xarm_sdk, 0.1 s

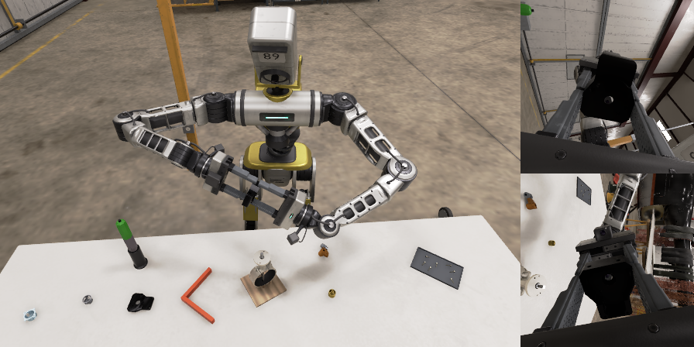R 409 -68 352, 24 91 -35, -8 38 92, 58. L 417 -41 341, -24 -91 35, -8 37 92, 58. Base. Camera 1024 25 944, -75 -7 -65, -7 100 -3
right.set_servo_cartesian([409.1, -68.1, 351.9, 110.7, 9.5, 168.7])
right.set_gripper_position(451)
left.set_servo_cartesian([416.7, -40.7, 341.4, 69.5, -9.4, -11.4])
left.set_gripper_position(449)
base.move(0.0, 0.0, 0.0)

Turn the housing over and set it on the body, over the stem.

right.set_servo_cartesian([409.1, -68.0, 352.1, 110.6, 9.5, 168.7])
right.set_gripper_position(373)
left.set_gripper_position(371)
